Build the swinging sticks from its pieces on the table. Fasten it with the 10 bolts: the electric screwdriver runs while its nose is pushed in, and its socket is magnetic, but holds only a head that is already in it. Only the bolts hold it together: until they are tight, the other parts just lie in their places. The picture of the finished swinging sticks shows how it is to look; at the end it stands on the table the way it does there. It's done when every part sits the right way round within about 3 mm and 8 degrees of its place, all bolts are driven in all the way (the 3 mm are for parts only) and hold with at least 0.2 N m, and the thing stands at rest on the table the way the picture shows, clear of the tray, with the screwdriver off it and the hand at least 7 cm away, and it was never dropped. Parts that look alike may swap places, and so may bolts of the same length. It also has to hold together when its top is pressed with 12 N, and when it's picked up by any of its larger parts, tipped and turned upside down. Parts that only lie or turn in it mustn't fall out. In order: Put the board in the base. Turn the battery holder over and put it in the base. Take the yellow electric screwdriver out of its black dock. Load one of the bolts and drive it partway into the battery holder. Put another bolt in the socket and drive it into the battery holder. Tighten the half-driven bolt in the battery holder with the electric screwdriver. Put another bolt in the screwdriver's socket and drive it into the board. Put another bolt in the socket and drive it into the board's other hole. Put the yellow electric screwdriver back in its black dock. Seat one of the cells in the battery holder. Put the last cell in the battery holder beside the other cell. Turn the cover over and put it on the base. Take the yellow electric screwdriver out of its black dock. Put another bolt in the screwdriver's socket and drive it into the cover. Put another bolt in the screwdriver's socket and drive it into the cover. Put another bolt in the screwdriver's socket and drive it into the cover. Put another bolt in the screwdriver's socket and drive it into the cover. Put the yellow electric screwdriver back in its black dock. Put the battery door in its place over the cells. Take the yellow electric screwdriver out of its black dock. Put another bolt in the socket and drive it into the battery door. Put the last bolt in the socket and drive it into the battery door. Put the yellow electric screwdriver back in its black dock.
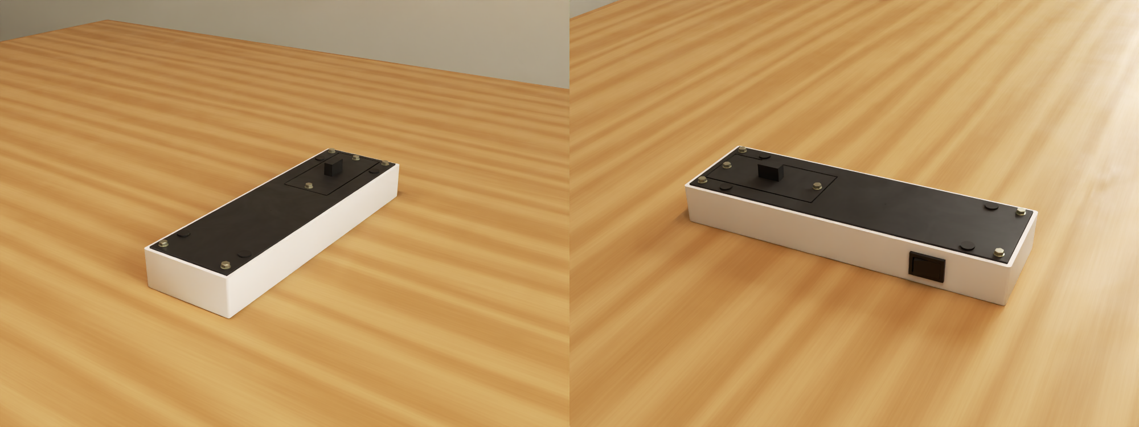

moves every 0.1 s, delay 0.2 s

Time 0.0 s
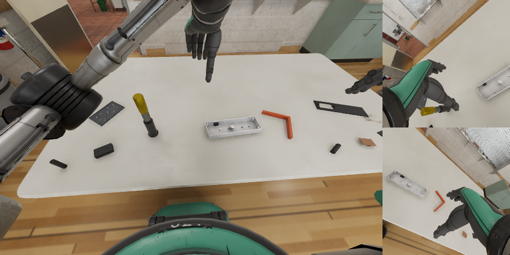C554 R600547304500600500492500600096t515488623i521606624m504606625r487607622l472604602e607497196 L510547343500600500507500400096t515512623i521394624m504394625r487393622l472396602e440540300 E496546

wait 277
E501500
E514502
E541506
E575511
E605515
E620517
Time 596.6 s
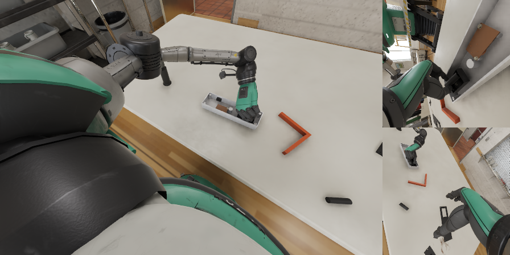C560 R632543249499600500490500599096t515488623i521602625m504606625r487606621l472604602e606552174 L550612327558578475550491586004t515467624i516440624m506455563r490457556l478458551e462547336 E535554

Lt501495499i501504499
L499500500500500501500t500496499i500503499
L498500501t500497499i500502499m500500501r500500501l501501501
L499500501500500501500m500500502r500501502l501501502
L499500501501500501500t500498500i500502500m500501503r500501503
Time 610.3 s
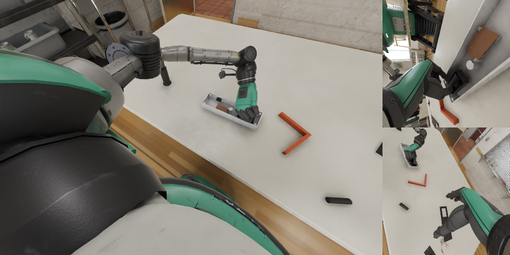C560 R632543249499600500490500599096t515488623i521602625m504606625r487606621l472604602e606552174 L549613328557579476550491586008t514470625i516437625m507456570r490459563l479460557e462547337 E535554

L500499500l500500501
L500497500r500501501
L500493500
L500488500m499500501
L500484499
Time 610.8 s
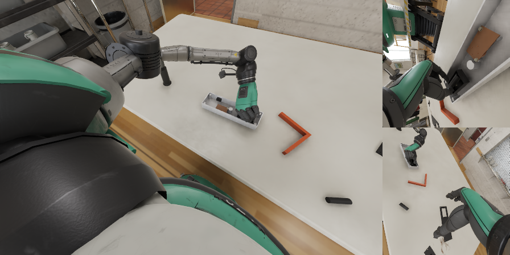C560 R632543249499600500490500599096t515488623i521602625m504606625r487606621l472605602e606552174 L549612328557579476550491586010t515471625i515436625m507456573r490460565l479460559e462547337 E535554

L500484499
L500487500
L500493500
hold
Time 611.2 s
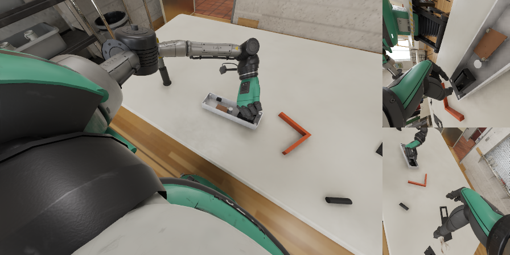C560 R632543249499600500490500599096t515488623i521602625m504606625r487606621l472604602e606552174 L549606328557579476550491586010t515471625i515436625m506456574r490460566l479460559e460544337 E535554

hold
hold
hold
Ll500501501
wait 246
Lt500499500i500501500
Lt500494500i500505500
hold
Lt500494500i501506500
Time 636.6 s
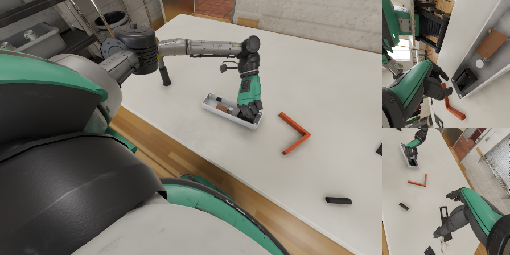C560 R632543249499600500490500599096t515488623i521602625m504606625r487606621l472604602e606552174 L549605328557579476550491586009t515471625i515436626m506456574r490460566l478461560e460544337 E535554

Lt500495500i501506500
Lt500495500i501505500
Lt500495500i501506500
Lt500495500i501505500
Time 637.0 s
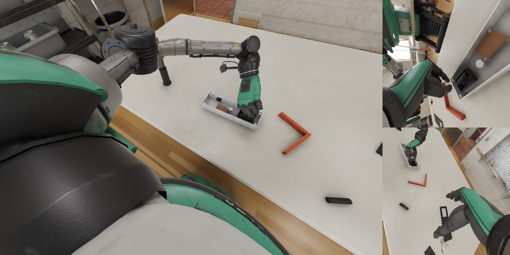C560 R632543249499600500490500599096t515488623i521602625m504606625r487606621l472604602e606552174 L549605328557579476550491586000t515463625i516443626m506456574r490460566l478461560e460544337 E535554

Lt500494498i501506498l501500499
Lt502482493i503518492m500500498r500500498l501499498
Lt503471486i505529485m501500497r500500497l501500497
Lt505465481i508535480r500500497l501500497
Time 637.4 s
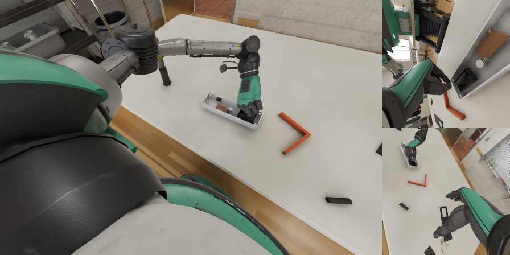C560 R632543249499600500490500599096t515488623i521602625m504606625r487606621l472604602e606552174 L549605328557579476550491586000t515459625i517448626m506456574r490460566l479461560e460544337 E535554

Lt505465481m500500497r500500497l500500497
Li507534479m500500497r500500497
Lm500500497r500500497l500500498
Lt508468483i507531481m500500497r500500497l501499498
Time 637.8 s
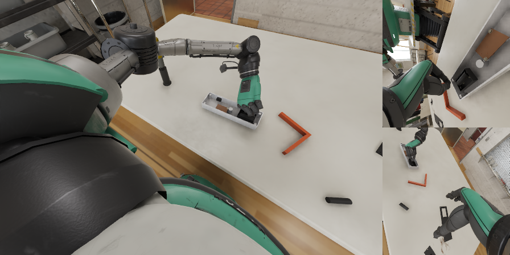C560 R632543249499600500490500599096t515488623i521602625m504606625r487606621l472604602e606552174 L549605328557579476550491586000t512457624i517450625m506456570r490460562l479461556e460544337 E535554

L499500501502500502500t508467483i506532481m500500497l501499498
L499501502504500505500t509467482i507532480m500500497r500499498l500499498
L499503503508500509500i506532481m500500497
L500504505511500512500t508470485i506530483m500499498l500499499
L500505505512501513500m500499498r499499499l500499499
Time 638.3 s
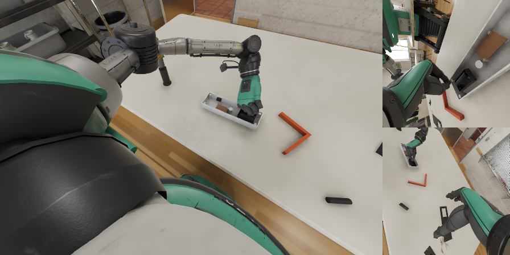C560 R632543249499600500490500599096t515488623i521602625m504606625r487606621l472604602e606552174 L549605328554581478550490586000t511456623i517450625m506456566r490460558l479460553e461543337 E535554

L499505505511501512500t507479491i504521490m500499499r499498499
L498506504508500509500t507474488i505527486m500500501
L499506502505500506500m500500501r500499500
L499507500t506478491i504522490r500500501l500500501
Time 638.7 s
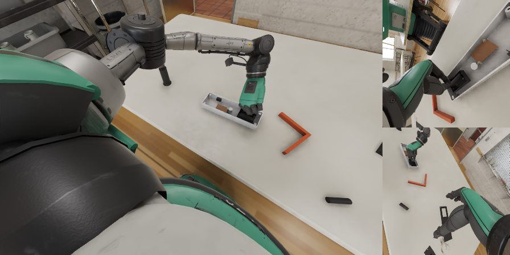C560 R632543249499600500490500599096t515488623i521602625m504606625r487606621l472604602e606552174 L548608330539591490553486584000t511457624i517450625m506455563r490458557l479459552e467539337 E535554

L500505500501500501500t505489496i502510496m500500502r500500502l500501502
Lt504499500i500499500m500501504r500501504l501501503
Lt503498500i499500500m500501506r500501505l501502504
Lt506464481i506535479m500501502r500501502l501500501
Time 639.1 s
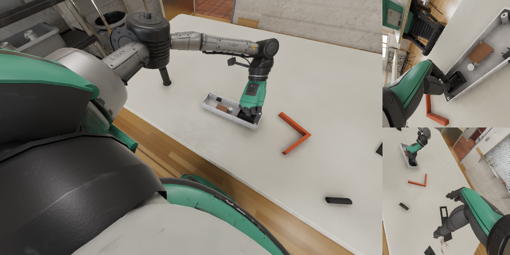C560 R632543249499600500490500599096t515488623i521602625m504606625r487606621l472605602e606552174 L548610331534594494554485583000t512458624i517451625m506455564r490458557l478459552e470539337 E535554

Lt506462480i507537478m500500498r500499498l500499498
Lt506469484i506531483r500500497l500500498
L500500500t508475488i505524487m500500497r500499497l500499498
Lt506510505i497486506m500501501r500500501l500500501
